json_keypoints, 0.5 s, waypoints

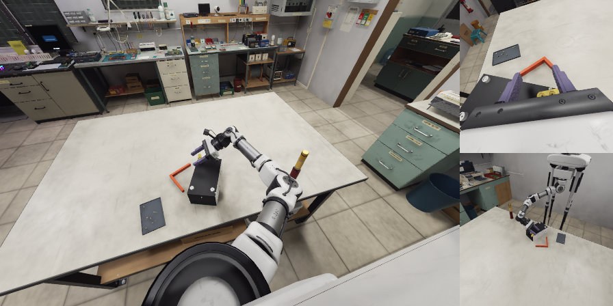R 793 -7 133, -2 88 -47, 100 2 -1, 62. Base. Head -17 47. Camera 247 -24 720, 66 -20 -73, -29 -96 0
{"arm": {"points": [795.2, -113.1, 189.9, 752.1, -8.2, 133.4, 833.7, -6.7, 132.9]}, "base": [0.0, 0.0, 0.000], "head": [-0.298, 0.813]}

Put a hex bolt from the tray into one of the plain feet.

{"arm": {"points": [729.4, 9.6, 219.3, 697.0, 83.8, 124.6, 763.8, 80.6, 122.9]}, "head": [-0.296, 0.813]}
